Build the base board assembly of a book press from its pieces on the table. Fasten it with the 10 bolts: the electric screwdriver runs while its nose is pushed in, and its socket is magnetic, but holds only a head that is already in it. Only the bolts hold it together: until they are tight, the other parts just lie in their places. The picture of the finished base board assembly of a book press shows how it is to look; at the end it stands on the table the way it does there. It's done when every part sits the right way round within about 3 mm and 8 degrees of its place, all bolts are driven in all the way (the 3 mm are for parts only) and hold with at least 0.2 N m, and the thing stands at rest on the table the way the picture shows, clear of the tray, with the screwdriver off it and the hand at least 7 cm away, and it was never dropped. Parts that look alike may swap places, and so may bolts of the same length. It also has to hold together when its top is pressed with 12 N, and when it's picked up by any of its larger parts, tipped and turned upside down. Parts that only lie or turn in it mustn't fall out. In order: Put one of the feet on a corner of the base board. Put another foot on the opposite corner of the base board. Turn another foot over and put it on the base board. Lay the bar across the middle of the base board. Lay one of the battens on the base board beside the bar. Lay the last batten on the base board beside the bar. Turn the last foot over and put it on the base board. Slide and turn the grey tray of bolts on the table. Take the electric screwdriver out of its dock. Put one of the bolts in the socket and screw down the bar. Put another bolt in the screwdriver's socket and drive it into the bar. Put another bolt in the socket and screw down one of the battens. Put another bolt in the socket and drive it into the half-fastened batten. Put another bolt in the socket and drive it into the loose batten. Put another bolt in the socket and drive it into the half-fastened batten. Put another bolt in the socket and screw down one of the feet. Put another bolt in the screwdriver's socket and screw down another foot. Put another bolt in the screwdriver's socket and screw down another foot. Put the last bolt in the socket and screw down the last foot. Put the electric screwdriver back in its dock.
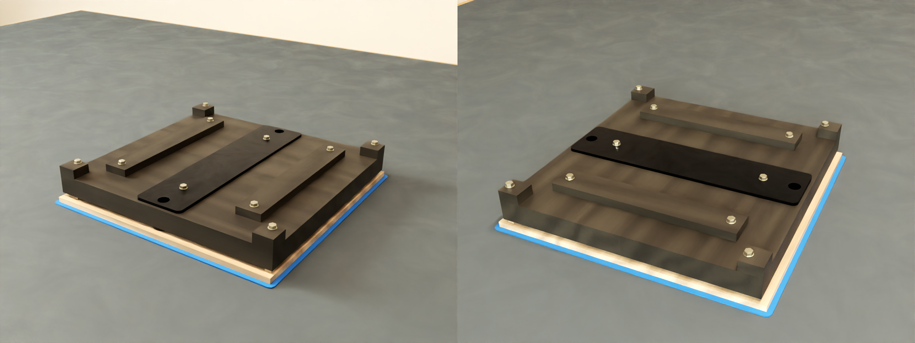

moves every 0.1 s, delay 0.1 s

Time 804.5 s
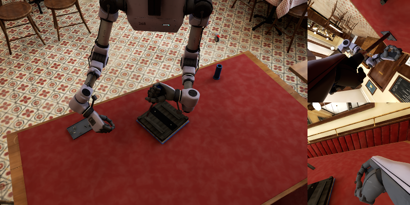C550 R446767430572566519525500403000t515540608i521550609m505543570r489540563l473538557e419731523 L490720440418470451556479420000t535437604i521463568m505463568r489468564l475470562e550736521

R544488474507506480500 L501474476494499509500m501492488r500492487
R543489475507505481500 L502477478495499508500m501492488r500492487
R540490477507505483500 L502480482496499507500m501492488r500492487l498490485
R535490480506505485500 L501484485497499506500m501492488r500492487
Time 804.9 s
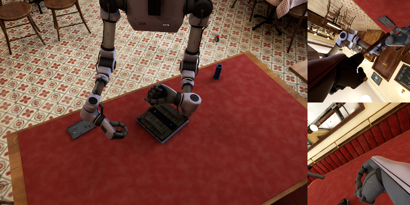C550 R468761417592536518517505402000t515540608i521550609m505543570r489540563l473538557e431732513 L491707429425453454560481422000t535437604i521463568m505463568r489468564l475470562e548735510

R525493486504504489500 L501489490498499504500m501492488r500492486
R515496491502502493500 L500493494499499502500m501492488r500492486
R507498496501501496500 L500496497499499501500m501492488r500492487
R502499499 Lm501492488r500492487
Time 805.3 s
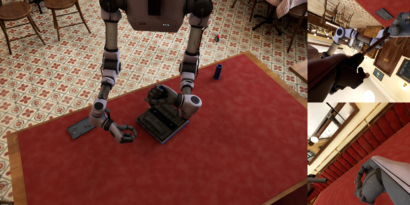C550 R478757411597521515514508401000t515540608i521550609m505543570r489540563l473538557e438731508 L491703425428447454562482424000t535437604i521463568m505463568r489468564l475470562e547733505

Lm501492488r500492487
Lm501492488r500492487
Lm501492488r500492486
Lm501492488r500492486
Lm501492488r500492487
Lm501492488r500492487
Lm501492488r500492487
Lm501492488r500492487
Lm501492488r500492486
Lm501492488r500492486
Lm501492488r500492487
Lm501492488r500492487
Lm501492488r500492487
Lm501492488r500492487
Lm501492488r500492486
Lm501492488r500492486
Lm501492488r500492487
Lm501492488r500492487
Lm501492488r500492487
Lm501492488r500492487
Lm501492488r500492487
Lm501492488r500492486
Lm501492488r500492486
Lm501492488r500492487
Lm501492488r500492487
Lm501492488r500492487
Lm501492488r500492487
Lm501492488r500492487
Lm501492488r500492486
Lm501492488r500492486
Lm501492488r500492487
Lm501492488r500492487
Lm501492488r500492487
Lm501492488r500492487
Lm501492488r500492487
Lm501492488r500492486
Lm501492488r500492486
Lm501492488r500492487
Lm501492488r500492487
Lm501492488r500492487
R501500500500502500500 L498501500499500498500m501492488r500492487
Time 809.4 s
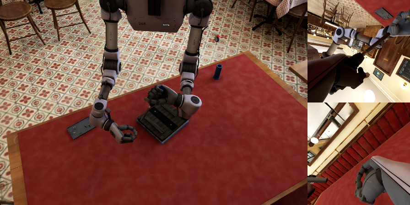C550 R478757411597521515513508401000t515540608i521550609m505543570r489540563l473538557e439731508 L491702425429447454562482424000t535437604i521463568m505463568r489468564l475470562e547733505

R501500501498505499500 L495504502498500496500m501492488r500492487
R503500502496509498500 L492509505495499492500m501492488r500492486
R504500502495513496500 L488513508493498489500m501492488r500492486
R506501503493517495500 L486514509492498487500m501492488r500492487
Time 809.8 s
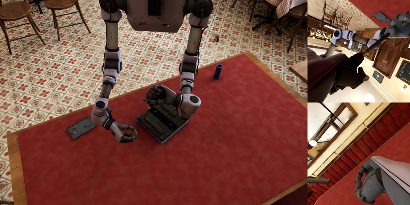C550 R479757411598520507506505400000t515540608i521550609m505543570r489540563l473538557e440733512 L489705426426450456561475425000t535437604i521463568m505463568r489468564l475470562e547733506

R506501503492519495500i500496498 L485514508492498487500m501492488r500492487
R506501504493519495500 L488511507493498489500m501492488r500492487
R506500503494516496500t501503499 L492508505496499492500m501492488r500492487
R506498503496511497500 L496505502498500495500m501492488r500492487
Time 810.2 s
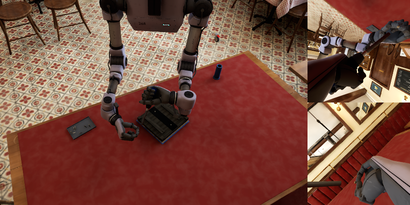C550 R481757411597512479480495402000t515540608i521549609m505543570r489540563l473538557e447736524 L483711430419458459558456432000t535437604i521462568m505463568r489468564l475470562e545734509

R505494504497507498500t501504498 Lm501492488r500492487
R504491505 Lm501492488r500492487
R503492506 Lm501492488r500492487
R502493504 Lm501492488r500492486
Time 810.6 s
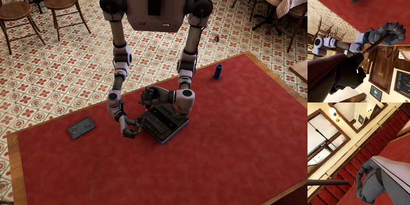C550 R483755413594508468468491406000t515540608i521549609m505543570r489540563l473538557e452736530 L482712430418461459556452433000t535437604i521462568m505463568r489468564l475470562e544734510

Lm501492488r500492486
Li500492492m501492488r500492487
Lm501492488r500492487
Lm501492488r500492487
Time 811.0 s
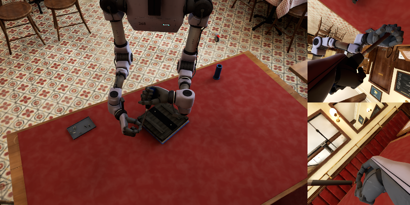C550 R484753414594508468468491406000t515540608i521549609m505543570r489540563l473538557e454736532 L482712430417461459556452432000t535437604i521462568m505463568r489468564l475470562e544734510

Li500493491m501492488r500492487
Li500493491m501492488r500492487l498489487
Li500493491m501492488r500492487l498489487
Li500493491m501493488r500492487l498489487
Lm501493488r500492487l498489487
Lm501493488r500492487l498489487
Li500493490m501493487r500492488
Lm501493487r500492488
Lm501493487r500492488l498489488
Li500493490m501493487r500492488l498489488
Lm501493487r500492488l498489488
Lm501493487r500492488
Lm501493487r500492488
Li500494490m501493487r500492488
Lm501493487r500492488
Lm501493487r500492488
Lm501493487r500492488l498489488
Lm501493487r500492488l498489488
Lm501493487r500492488l498489488
Li500494490m501493487r500492489
Li500494490m501493487r500492489
Li500494490m501493486r500492489
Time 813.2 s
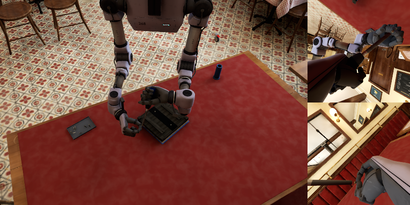C550 R484753414594508468469491406000t515540608i521549609m505543570r489540563l473538557e454736532 L482712430418461459556452432000t535437603i521462568m505463568r489468564l475470561e544734510

Lm501493486r500492488
Lm501493486r500492488
Lm501493486r500492488
Lm501493486r500492488
Lm501493486r500492488
Li500494489m501493486r500492488
Li500494489m501493486r500492488
Li500494489m501493486r500492489
Lm501493486r500492489
Lm501493486r500492489
Lm501493486r500492488
Lm501493486r500492488
Lm501493486r500492488
Lm501493486r500492489
Lm501493486r500492489
Lm501493486r500492488
Lm501493486r500492488l498490487
Lm501493486r500492488
R500499501501501500500 Lm501493486r500492489
R501497502 Lm501493486r500492489
R501496503502501500500 Lm501493486r500492489
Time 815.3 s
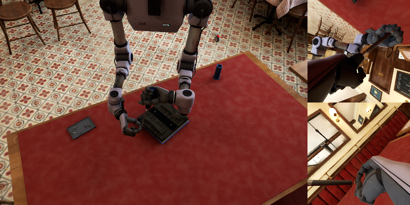C550 R484753414594508467468492406000t515540608i521549609m505543570r489540563l473538557e454736532 L482712430418461459556452432000t535437604i521462568m505463568r489468564l475470561e544734510

R501496503503501500500 Lm501493487r500492488
R501497503502501500500 Lm501493487r500492488
R501498502 Lm501493486r500492489l498489488
R500498500 Lm501493486r500492489l498489488
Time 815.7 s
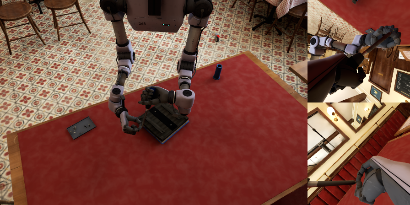C550 R484752415594509466467494406000t515540608i521549609m505543570r489540563l473538557e457736534 L482712430417461459556452432000t535437604i521462568m505463568r489468564l475470561e544734510

Lm501493487r500492489l498489488
Lm501493487r500492489l498489488
R501499500 Lm501493486r500492489
Lm501493486r500492488
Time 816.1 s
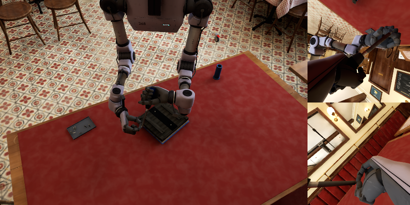C550 R484751415594509466467494406000t515540608i521549609m505543570r489540563l473538557e457736534 L482712430417461459556452432000t535437604i521462568m505463568r489468564l475470561e544734510

R501500501 Lm501493486r500492488
Lm501493487r500492489
R500500501 Li500494490m501493487r500492489
R499500500 Lm501493487r500492489
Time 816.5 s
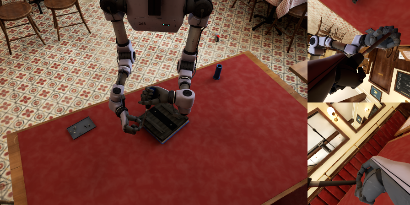C550 R484751416594509466467494406000t515540608i521549609m505543570r489540563l473538557e458736535 L482712430417461459556452432000t535437604i521462568m505463568r489468564l475470561e544734510

Lm501493486r500492489l498489487
R499499500 Lm501493486r500492489l498489487
R500499500 Lm501493486r500492489l498489487
Lm501493487r500492489l498489488
